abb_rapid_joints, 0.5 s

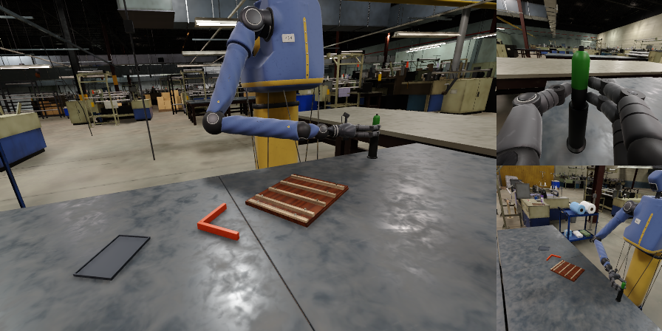R joints 19 32 -72 111 -3 5 118, 495 234 147, 25 97 -2, 97 -25 -1, 23, tips 0 -23 176, 15 22 177, -15 23 177. Torso joints 842. Base. Camera 1408 -690 374, -91 27 -31, 30 95 -6
MoveAbsJ [18.9,31.8,-71.6,110.6,-3.3,4.6,117.6], vmax, fine, tool0;
g_MoveTo 23.5;
Set_thumb [0.0,-23.2,176.3];
Set_index [15.2,22.5,177.4];
Set_middle [-15.2,23.0,177.2];
Set_torso [842.5];
Set_base [0.0,0.0,0.0];

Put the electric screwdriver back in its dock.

MoveAbsJ [18.9,31.8,-71.5,110.7,-3.3,4.6,117.7], vmax, fine, tool0;
g_MoveTo 41.7;
Set_thumb [0.0,-36.0,176.7];
Set_index [15.2,33.6,177.7];
Set_middle [-15.2,34.9,177.5];
Set_base [0.0,0.2,0.0];
